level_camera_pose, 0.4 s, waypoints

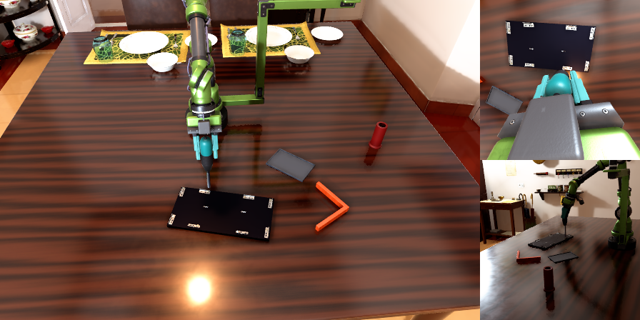R -99 688 726, 3 94 -33, -100 0 -9, 40. Camera 865, 0 70 71, 100 0 0
R475672431503594467400500491040

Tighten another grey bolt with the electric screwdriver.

R475669428503594466400500491030
